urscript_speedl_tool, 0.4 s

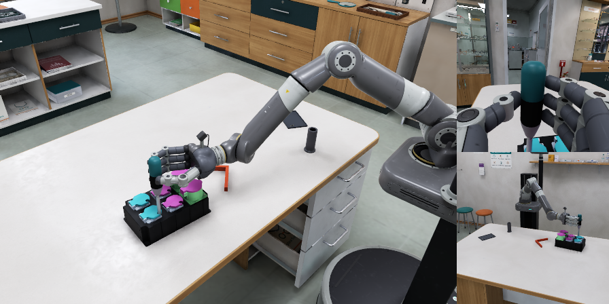R -192 683 870, -87 -1 -50, -50 0 87, 29, tips 0 -28 175, 30 25 178, 0 24 178, -30 24 178. Base. Camera 915, 1 57 82, 100 -1 0

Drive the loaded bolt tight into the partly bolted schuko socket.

speedl(in_tool([-0.012, 0.000, -0.001, 0.00, 0.00, 0.00]), a=5)
rq_move(230)
set_thumb([0.000, 0.000, 0.000])
set_index([0.000, 0.000, 0.000])
set_middle([0.000, 0.000, 0.000])
set_ring([0.000, 0.000, 0.000])
set_base([0.000, 0.000, 0.000])
